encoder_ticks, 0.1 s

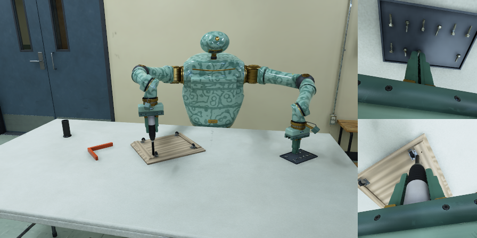R joints 117 34 -106 62 -110 105 -23, 652 -295 150, 0 0 -100, 26 -96 0, 31. L joints 101 56 -103 83 -116 89 30, 566 383 15, 0 0 -100, 48 -88 0, 2. Torso joints 203. Base. Camera 1825 -62 578, -95 -9 -30, -9 100 -2
3377,2439,836,2749,801,3240,1790,31,3199,2687,882,2997,728,3056,2388,2,203,0,0,2048

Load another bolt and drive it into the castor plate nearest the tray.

3370,2439,836,2748,801,3233,1792,0,3199,2685,881,2995,728,3057,2387,0,202,0,0,2048
